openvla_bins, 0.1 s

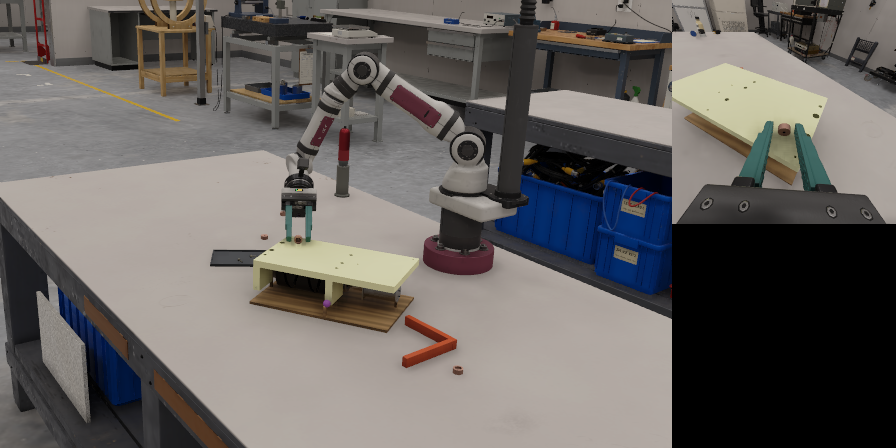R -83 26 1749, 3 71 -71, -100 -2 -6, 30. Camera 699, 4 -95 -32

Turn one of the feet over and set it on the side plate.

128 128 128 141 128 129 97
